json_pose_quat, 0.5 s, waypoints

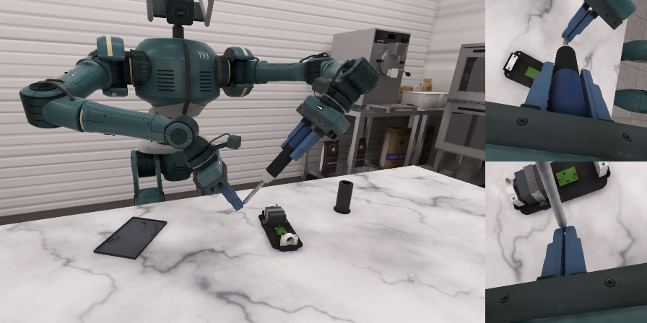R 514 25 79, 20 55 -81, 94 -35 -1, 2. L 555 135 212, -21 -59 -78, -96 0 26, 31. Base. Camera 1051 -213 373, -86 40 -31, 41 91 4
{"right": {"position": [0.514, 0.025, 0.079], "rotation": [0.178, -0.782, -0.542, -0.252], "gripper": 0.002}, "left": {"position": [0.555, 0.135, 0.212], "rotation": [0.305, 0.697, -0.636, 0.128], "gripper": 0.031}, "base": [0.000, 0.000, 0.000]}

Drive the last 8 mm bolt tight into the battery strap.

{"right": {"position": [0.515, 0.025, 0.080], "rotation": [0.179, -0.781, -0.542, -0.254], "gripper": 0.000}, "left": {"position": [0.555, 0.135, 0.213], "rotation": [0.329, 0.900, -0.287, -0.009], "gripper": 0.001}}
